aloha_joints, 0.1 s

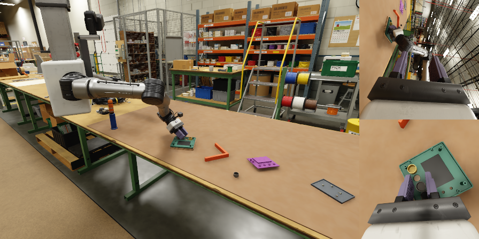R joints 89 30 -126 98 44 -88 -43, 572 -269 41, 45 -61 -65, -80 -60 1, 29. L joints 63 55 -81 113 8 14 -29, 510 101 216, 33 -94 0, -1 0 100, 50. Torso joints 273. Base. Camera 170 -1258 537, 34 88 -35, 93 -37 -2
[1.093, 0.953, -1.420, 1.965, 0.142, 0.247, -0.504, 0.54, 1.558, 0.521, -2.203, 1.709, 0.770, -1.528, -0.746, 0.30, 0.273, 0.000, 0.000, 0.000]

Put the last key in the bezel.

[1.091, 0.952, -1.418, 1.964, 0.142, 0.246, -0.506, 0.54, 1.585, 0.536, -2.195, 1.737, 0.783, -1.544, -0.760, 0.30, 0.273, 0.000, 0.000, 0.000]
